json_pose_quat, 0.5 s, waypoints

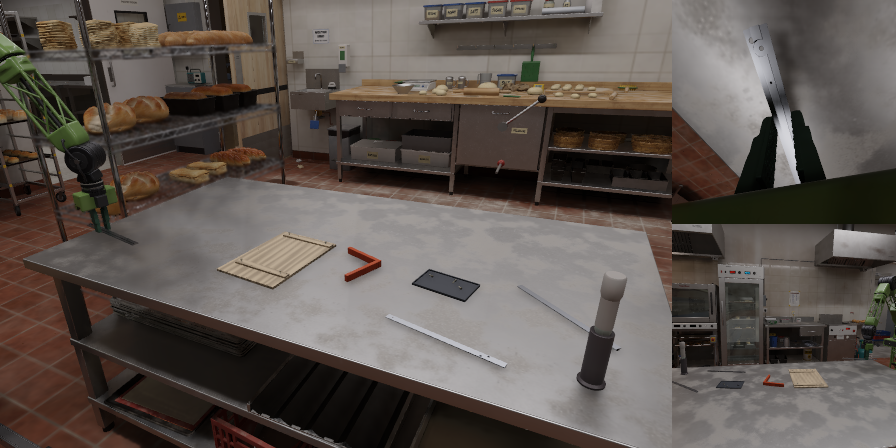R 838 154 58, 0 0 -100, 48 88 0, 18. Base. Camera 1794 -1033 601, -15 91 -38, 99 15 -3
{"arm": {"position": [0.838, 0.154, 0.058], "rotation": [0.001, -0.245, -0.969, 0.001], "gripper": 0.018}, "base": [0.000, 0.000, 0.000]}

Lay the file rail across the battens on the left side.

{"arm": {"rotation": [0.000, -0.242, -0.970, -0.001], "gripper": 0.009}, "base": [0.010, -0.003, 0.006]}
